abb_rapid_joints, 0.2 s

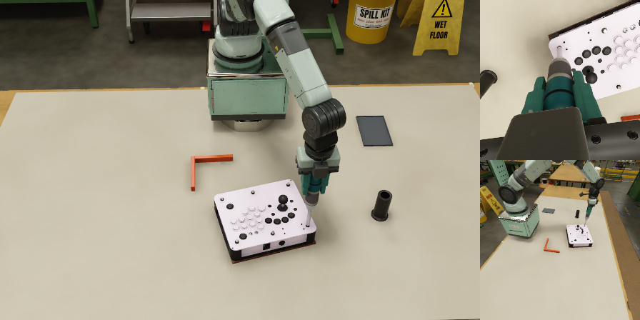R joints -6 48 20 82 -19 53 27, 539 144 208, 0 -1 -100, 6 -100 1, 33. Camera 1419 -57 1168, -71 2 -70, 2 100 0
MoveAbsJ [-5.8,48.1,19.8,82.2,-18.6,53.3,27.2], vmax, fine, tool0;
g_MoveTo 33.0;

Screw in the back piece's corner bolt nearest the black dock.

MoveAbsJ [-5.6,48.3,19.8,82.8,-18.5,52.2,27.1], vmax, fine, tool0;
g_MoveTo 0.0;
